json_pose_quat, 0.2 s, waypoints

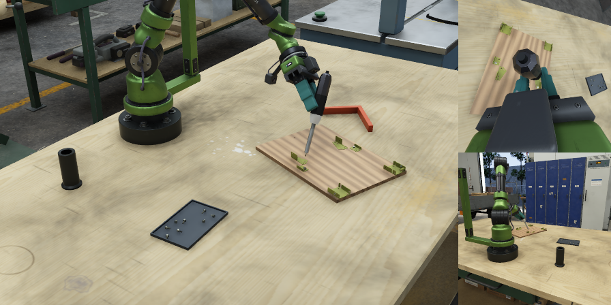R 426 135 892, 67 -37 -64, -3 -88 48, 28. Camera 1064 -1059 1503, -53 70 -48, 80 59 -2
{"arm": {"position": [0.426, 0.135, 0.892], "rotation": [0.236, 0.902, 0.074, 0.354], "gripper": 0.028}}

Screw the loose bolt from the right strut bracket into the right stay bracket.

{"arm": {"position": [0.426, 0.134, 0.893], "rotation": [0.235, 0.902, 0.071, 0.355], "gripper": 0.000}}
